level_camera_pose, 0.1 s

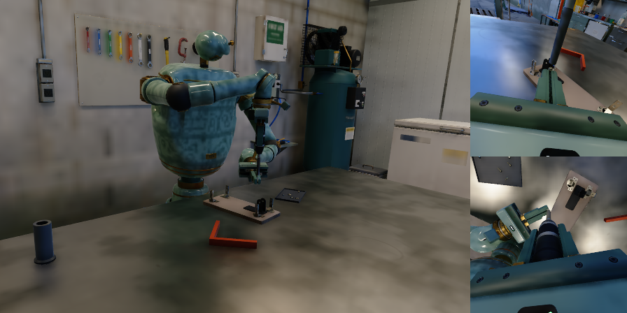R 96 206 1231, 0 100 0, -5 0 -100, 33. L 95 354 1243, 12 16 -98, -99 0 -12, 2. Base. Camera 447, 1 21 98, 100 -4 0
R524552558500600500495500400033 L524588561512516402401500488002 B500500500

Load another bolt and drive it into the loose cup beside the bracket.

R524553558500600500495500400000 L524588561512516402401500488000
